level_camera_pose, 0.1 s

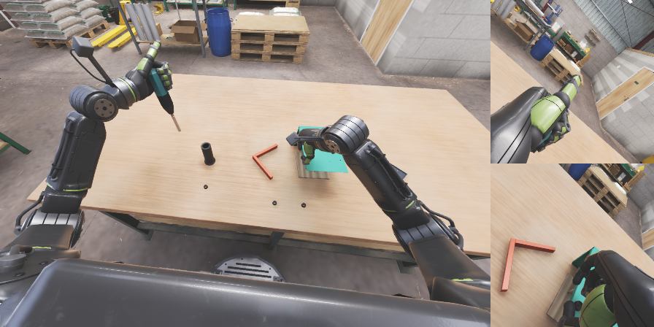R 190 451 362, 0 100 0, -4 0 100, 14, tips 17 26 106, 18 68 108, 6 43 73, -10 42 63, -22 40 56. L -185 236 493, 92 12 37, 38 -2 -93, 0, tips 65 -96 80, 22 -36 65, 5 -34 70, -11 -34 72, -28 -40 76. Base. Head 6 54. Camera 1358, 0 81 59, 100 0 0
R548613341500600500496500600014t500500500i500500500m500500500r500500500l500500500 L454559373592512537538498407000t500500500i500500500m500500500r500500500l500500500 B500500500 E500500

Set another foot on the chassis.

R536610339500600499491501600015i500499500m500500501r500500501l500500502 L454559373592513537538498407000i500499497m500498493r500499495l500500498
